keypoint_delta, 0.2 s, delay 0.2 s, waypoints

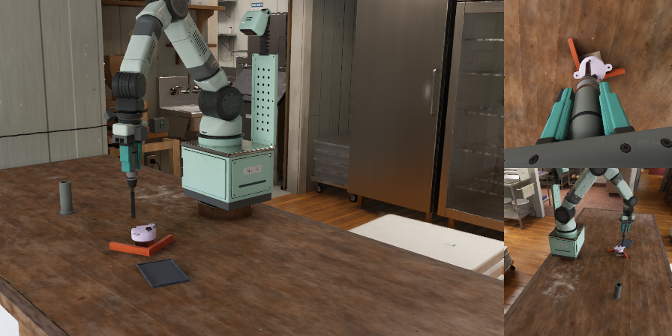R -329 356 1530, -1 100 1, 45 0 90, 31. Camera 597, 0 23 97, 100 -1 0

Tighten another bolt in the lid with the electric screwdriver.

R500499500514500527486500472
